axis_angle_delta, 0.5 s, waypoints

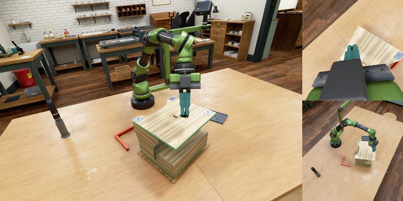R 578 -6 1046, 37 -19 -91, -46 -89 0, 3. Camera 957 -238 1350, -83 26 -50, 35 93 -9

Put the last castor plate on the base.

position: 3.3 -5.9 -4.0; rotation: 0.01 -0.01 -1.00 23.3; gripper: 0.0
